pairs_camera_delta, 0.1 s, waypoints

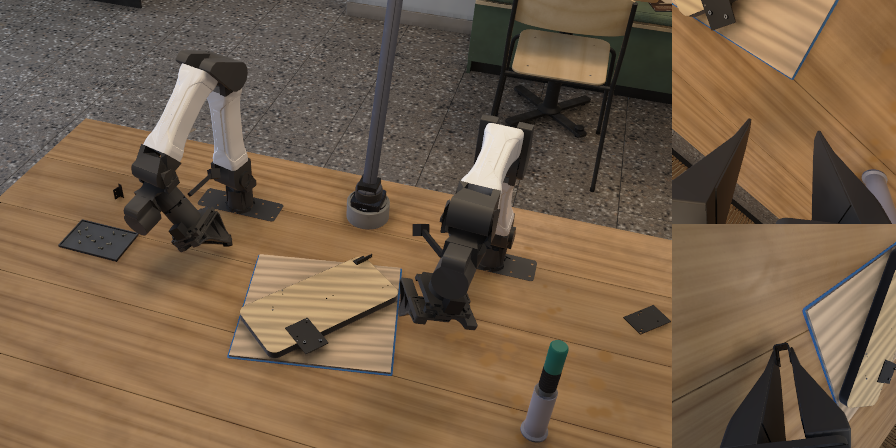R -242 32 1674, 56 71 42, 77 -27 -58, 13. L 144 154 1343, -30 78 55, 94 15 31, 63. Camera 1150, 1 -77 -64

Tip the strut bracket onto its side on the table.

R: position x=+1 y=+0 z=-4 rotation rx=+11.0 ry=+8.9 rz=+5.7 grip=-10 | L: position x=+41 y=-4 z=-7 rotation rx=-5.8 ry=+4.2 rz=+1.7
